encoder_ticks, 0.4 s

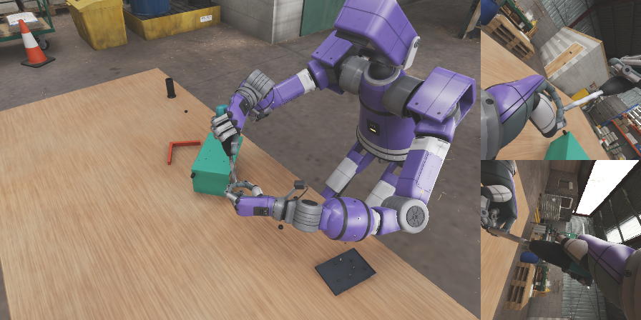R joints 89 25 -33 108 23 -65 -34, 677 -99 367, 88 -26 -39, 38 89 27, 0, tips 64 97 78, 21 40 88, 5 33 79, -11 25 62. L joints 74 21 -38 80 101 -32 31, 636 -46 217, -9 -99 -5, -100 9 0, 0, tips 17 -39 106, 20 -52 108, 7 -45 63, -10 -43 56. Torso joints 363. Base. Camera 998 475 845, -45 -61 -65, -80 60 0
3059,2333,1676,3280,2314,1314,1664,0,64,97,78,21,40,88,5,33,79,-11,25,62,2887,2290,1617,2959,3194,1689,2395,0,17,-39,106,20,-52,108,7,-45,63,-10,-43,56,363,0,0,2048

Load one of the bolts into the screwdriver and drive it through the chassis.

3100,2254,1634,3268,2127,1103,1782,0,64,95,80,21,39,80,5,34,71,-11,28,56,2888,2291,1616,2960,3192,1690,2399,0,19,-44,104,20,-47,106,7,-45,63,-10,-43,56,363,0,0,2048
